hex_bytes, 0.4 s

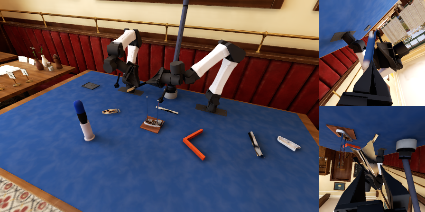R -115 408 785, 86 45 -26, 14 27 95, 43. L -52 383 768, -85 15 51, -41 -79 -45, 0. Camera 560, 2 58 81, 100 -4 0

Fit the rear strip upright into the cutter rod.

8008008008008008006B68637C37D883183A781FFF
